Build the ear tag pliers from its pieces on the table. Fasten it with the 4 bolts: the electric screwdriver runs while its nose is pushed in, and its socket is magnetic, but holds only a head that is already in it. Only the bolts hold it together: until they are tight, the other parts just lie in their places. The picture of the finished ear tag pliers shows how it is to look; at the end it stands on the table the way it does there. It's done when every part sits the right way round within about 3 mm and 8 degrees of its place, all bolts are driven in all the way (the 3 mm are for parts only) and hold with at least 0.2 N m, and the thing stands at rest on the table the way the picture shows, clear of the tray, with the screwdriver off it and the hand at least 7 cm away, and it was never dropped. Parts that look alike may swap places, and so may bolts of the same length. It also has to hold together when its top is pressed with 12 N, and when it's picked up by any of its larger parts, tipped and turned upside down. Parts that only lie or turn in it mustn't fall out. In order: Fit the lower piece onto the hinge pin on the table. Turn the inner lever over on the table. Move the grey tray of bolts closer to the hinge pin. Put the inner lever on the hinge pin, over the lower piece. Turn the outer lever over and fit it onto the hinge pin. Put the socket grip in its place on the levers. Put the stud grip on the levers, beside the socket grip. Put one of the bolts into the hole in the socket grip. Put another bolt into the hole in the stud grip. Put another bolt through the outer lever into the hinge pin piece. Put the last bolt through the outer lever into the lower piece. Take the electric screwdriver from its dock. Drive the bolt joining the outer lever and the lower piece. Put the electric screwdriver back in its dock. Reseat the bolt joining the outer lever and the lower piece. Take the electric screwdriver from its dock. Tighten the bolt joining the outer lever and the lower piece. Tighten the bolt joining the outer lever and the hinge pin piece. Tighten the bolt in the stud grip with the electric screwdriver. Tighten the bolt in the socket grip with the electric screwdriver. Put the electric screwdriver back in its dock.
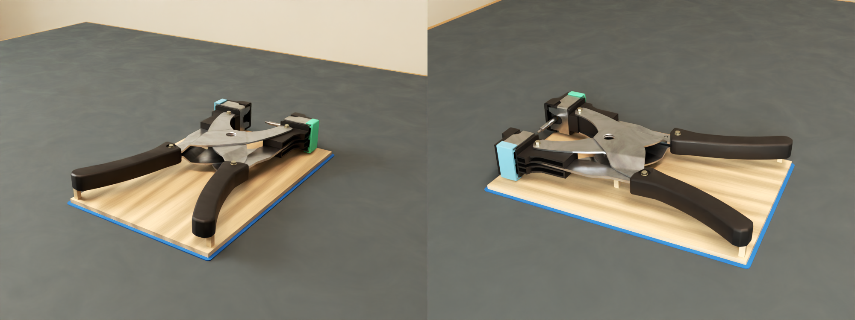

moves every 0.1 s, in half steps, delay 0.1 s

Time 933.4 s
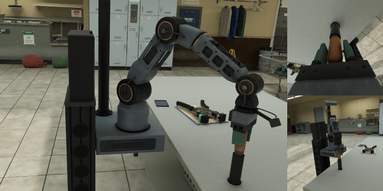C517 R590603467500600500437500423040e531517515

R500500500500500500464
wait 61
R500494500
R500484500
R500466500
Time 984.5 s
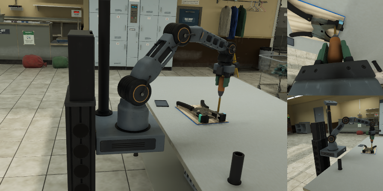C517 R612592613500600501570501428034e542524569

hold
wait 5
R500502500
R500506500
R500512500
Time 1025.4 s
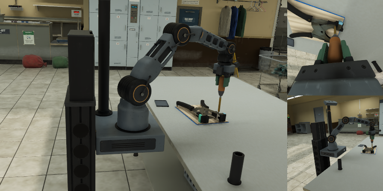C517 R612592614501600501570500428034e542524569

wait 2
R498508500
R496510501
hold
R496508501
R498508500
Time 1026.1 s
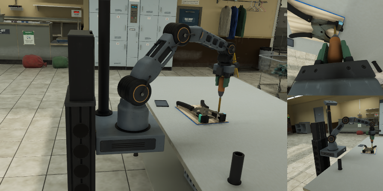C517 R612593614501600501570500428034e542524569

R498510500
R498510500
hold
R498510500500502502500
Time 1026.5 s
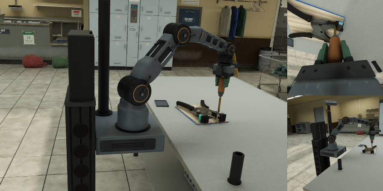C517 R612593614501600500570500428034e542524569

R498510500
R498510500
hold
R498510500
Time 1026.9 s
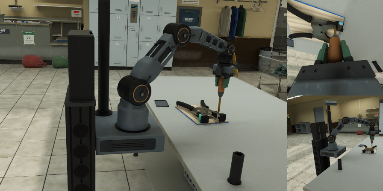C517 R612593614501600500569499428034e542524569

hold
R498512500
hold
hold
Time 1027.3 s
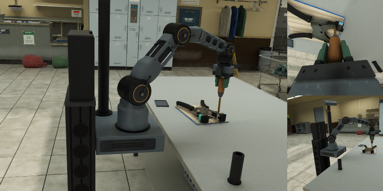C517 R612594614502600500569499428034e542524569

hold
hold
hold
hold
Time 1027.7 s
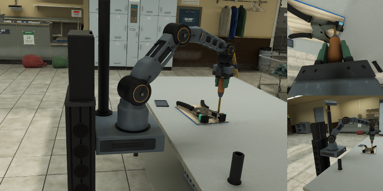C517 R612594614502600500570499428034e542524569

hold
hold
hold
hold
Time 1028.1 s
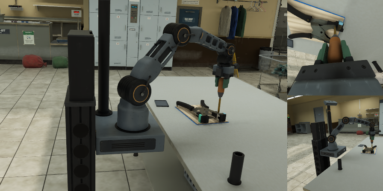C517 R612594614502600500570499428034e542524569

hold
hold
hold
hold
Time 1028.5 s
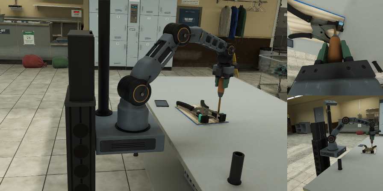C517 R612594614502600500570499428034e542524569

R500506500
R498500500
R500492502
R500484502
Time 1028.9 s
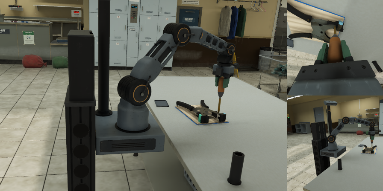C517 R612593614501600500569499428034e542524569

R503480504
R503476504500500502500
R505490503
R507502505498500502500
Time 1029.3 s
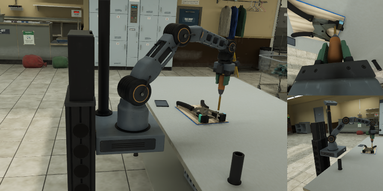C517 R612590614500600500569500428034e542525570

R505504505
hold
R500500500
hold
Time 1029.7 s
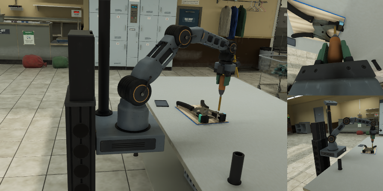C517 R613591615499600499569500428034e543526571

hold
hold
hold
hold
